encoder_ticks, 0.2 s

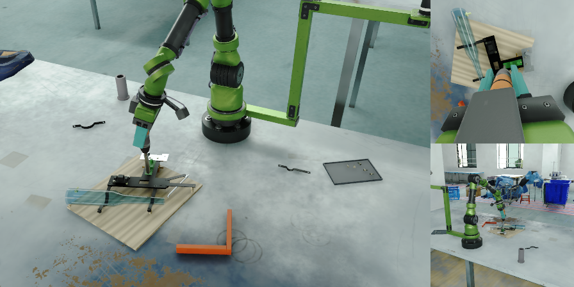R joints 0 6 -7 118 -37 60 64, 348 -102 164, 8 -30 -95, -96 -27 1, 35. Camera 1054 430 787, -73 -33 -60, -41 91 0
2046,2117,1970,3389,1631,2727,2777,35

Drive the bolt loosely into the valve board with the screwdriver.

2046,2119,1970,3392,1632,2722,2781,25
